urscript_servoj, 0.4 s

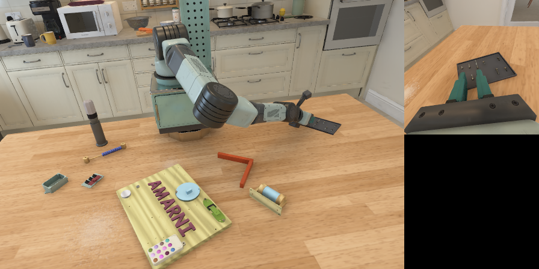R joints -11 104 63 106 54 -8 14, 96 501 40, -47 75 -47, 85 53 0, 24. Camera 945 -31 575, -84 8 -54, 13 99 -7
servoj([-0.1851, 1.8214, 1.1067, 1.8484, 0.9460, -0.1417, 0.2508])
rq_move(190)

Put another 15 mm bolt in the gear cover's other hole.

servoj([-0.1835, 1.8256, 1.1049, 1.8462, 0.9410, -0.1410, 0.2473])
